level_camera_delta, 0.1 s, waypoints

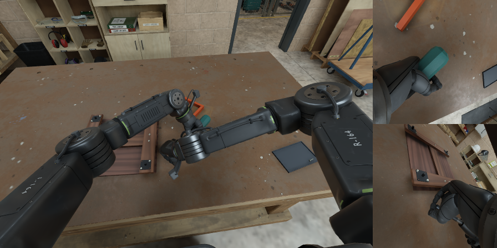R -58 542 294, 3 100 2, -76 1 64, 0, tips 16 33 90, 16 46 91, 6 38 53, -8 36 47, -18 35 43. L 86 515 383, 76 32 -56, 6 -90 -44, 0, tips 11 -37 96, 18 -23 94, 6 -33 65, -8 -32 64, -19 -31 62. Base. Camera 585, 0 76 65, 100 0 0

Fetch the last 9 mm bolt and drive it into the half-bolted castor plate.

R499490497499500501501t500498500i500503500m500499501r500499501l500500500 L500499500500500501500t510482492i504518482m500499494r500498491l501498488 B500501500
